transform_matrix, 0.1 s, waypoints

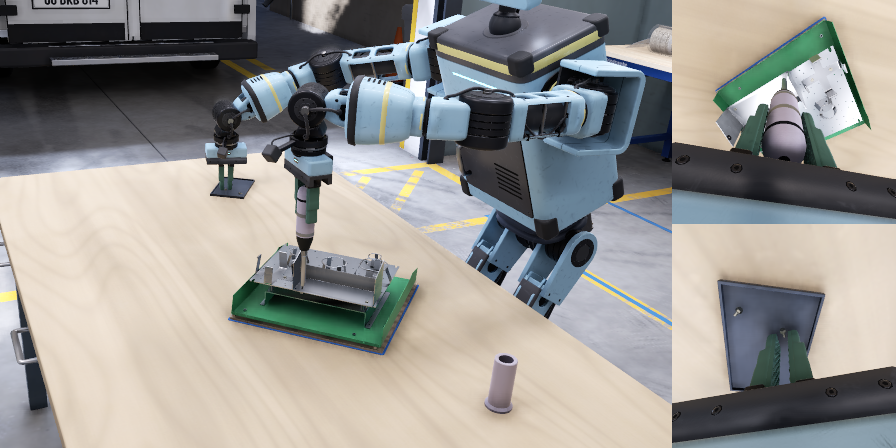R 533 -580 777, -2 -7 -100, 97 -23 0, 11. L 638 167 997, -2 0 -100, 1 -100 0, 36. Base. Camera 1226 1378 1546, -44 -81 -39, -89 45 6
right matrix: 0.224 0.974 -0.020 0.533 0.972 -0.225 -0.072 -0.580 -0.074 -0.003 -0.997 0.777; gripper: 0.011
left matrix: 1.000 0.010 -0.016 0.638 0.010 -1.000 -0.003 0.167 -0.016 0.003 -1.000 0.997; gripper: 0.036
base: 0.000 0.000 0.000

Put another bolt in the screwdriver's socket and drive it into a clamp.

right matrix: 0.224 0.974 -0.018 0.533 0.972 -0.225 -0.072 -0.580 -0.075 -0.002 -0.997 0.776; gripper: 0.007
left matrix: 1.000 0.010 -0.020 0.638 0.009 -1.000 -0.010 0.167 -0.020 0.010 -1.000 0.996; gripper: 0.000
